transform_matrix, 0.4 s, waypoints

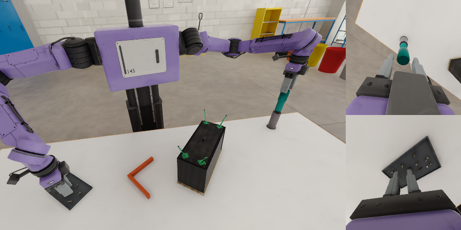R 382 -383 799, -2 7 -100, -96 -27 0, 22. L 343 633 999, 0 0 -100, 33 -95 0, 51. Base. Camera 824 -102 1334, -79 25 -56, 33 94 -4
right matrix: 0.268 -0.963 -0.020 0.382 -0.960 -0.269 0.075 -0.383 -0.077 -0.001 -0.997 0.799; gripper: 0.022
left matrix: 0.945 0.327 0.000 0.343 0.327 -0.945 0.001 0.633 0.000 -0.002 -1.000 0.999; gripper: 0.051
base: 0.000 0.000 0.000

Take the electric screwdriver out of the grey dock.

right matrix: 0.270 -0.963 -0.020 0.382 -0.960 -0.271 0.073 -0.383 -0.076 -0.001 -0.997 0.800
left matrix: 0.945 0.327 -0.001 0.344 0.327 -0.945 0.002 0.633 0.000 -0.002 -1.000 0.942; gripper: 0.046
